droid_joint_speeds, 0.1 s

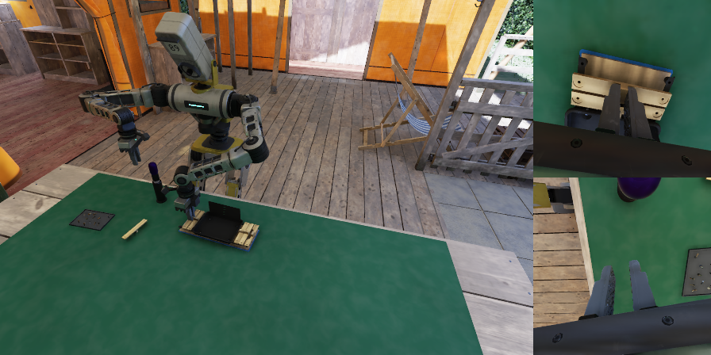R joints 87 59 -85 130 -89 93 -31, 331 -200 191, 0 0 -100, 97 23 0, 19. L joints 82 29 -106 95 -99 71 -23, 434 104 42, 0 0 -100, -100 3 0, 7. Torso joints 397. Base. Camera 1143 638 852, -78 -23 -59, -30 95 2

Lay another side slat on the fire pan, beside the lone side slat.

[0.00, 0.00, 0.00, 0.00, 0.00, 0.00, 0.00, 0.83, 0.12, 0.03, 0.07, 0.12, 0.09, 0.13, 0.13, 1.00, 0.000, 0.000, 0.000, 0.00]
